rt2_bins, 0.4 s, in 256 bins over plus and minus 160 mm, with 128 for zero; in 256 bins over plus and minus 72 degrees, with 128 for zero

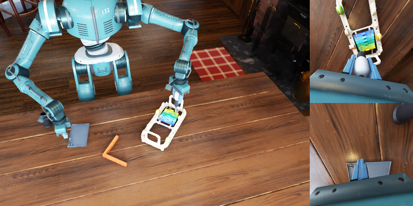R 469 -247 34, 0 0 -100, -100 0 0, 0. L 476 347 169, 0 -1 -100, -95 -31 0, 34. Base. Camera 1309 -23 1074, -66 20 -72, 26 96 2

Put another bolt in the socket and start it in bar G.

0 128 128 128 128 128 128 255 127 126 128 128 128 128 255 128 128 128
